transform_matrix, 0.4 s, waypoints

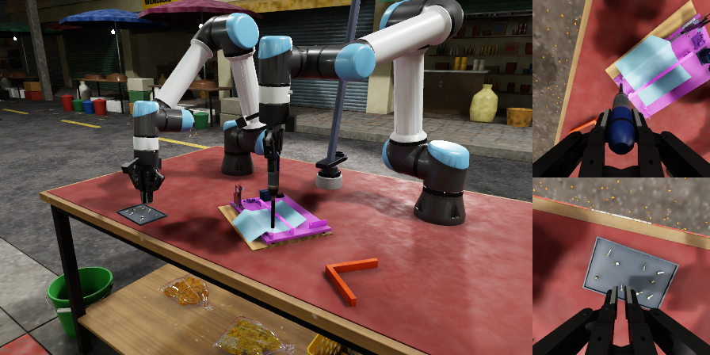R 594 -353 62, 15 6 -99, 22 -98 -2, 10. L 526 94 232, 0 -1 -100, -93 -37 0, 29. Camera 1262 600 482, -77 -55 -31, -58 81 0
right matrix: 0.964 0.221 0.149 0.594 0.214 -0.975 0.057 -0.353 0.158 -0.023 -0.987 0.062; gripper: 0.010
left matrix: 0.369 -0.930 -0.001 0.526 -0.930 -0.369 -0.007 0.094 0.006 0.004 -1.000 0.232; gripper: 0.029

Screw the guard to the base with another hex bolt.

right matrix: 0.959 0.228 0.170 0.593 0.225 -0.974 0.038 -0.354 0.174 0.002 -0.985 0.051
left matrix: 0.369 -0.930 -0.002 0.527 -0.930 -0.369 -0.006 0.094 0.005 0.004 -1.000 0.233; gripper: 0.000
